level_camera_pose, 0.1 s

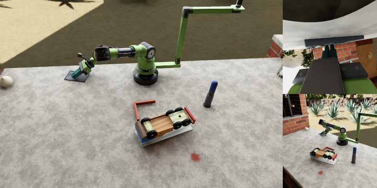R -452 902 1053, -81 50 -32, 37 0 -93, 6. Camera 1685, 0 71 70, 100 -1 0
R387726513419550468537500407006

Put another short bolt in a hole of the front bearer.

R387722512419549469535498406000
